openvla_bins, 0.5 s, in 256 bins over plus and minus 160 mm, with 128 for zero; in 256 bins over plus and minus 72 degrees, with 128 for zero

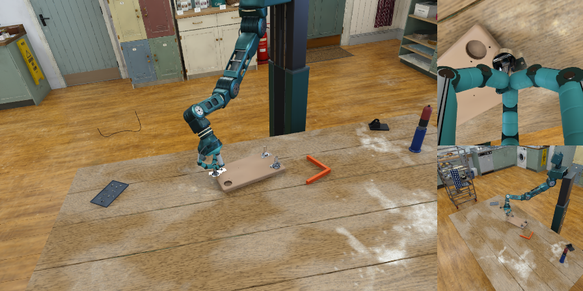R -23 93 1238, 11 82 57, -70 -34 63, 2, tips 0 -10 136, 7 4 136, -8 5 137. Base. Camera 870, -11 -82 -56

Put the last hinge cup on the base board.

164 142 122 127 121 122 0 128 128 128 129 128 128 128 128 128 128 128 128
